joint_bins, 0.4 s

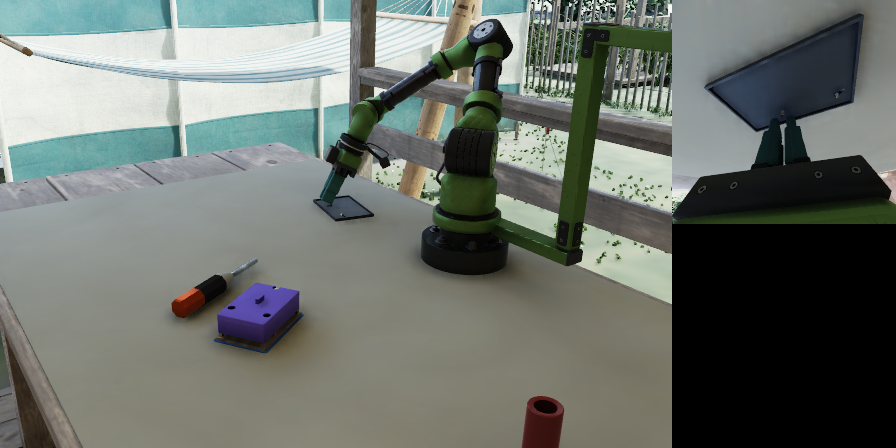R joints -34 -53 -113 120 -57 37 -40, 63 -397 30, 40 -17 -90, 41 91 1, 10. Camera 923 906 548, -53 -77 -35, -83 56 1

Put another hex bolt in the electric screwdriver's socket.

124 125 123 128 125 125 128 27
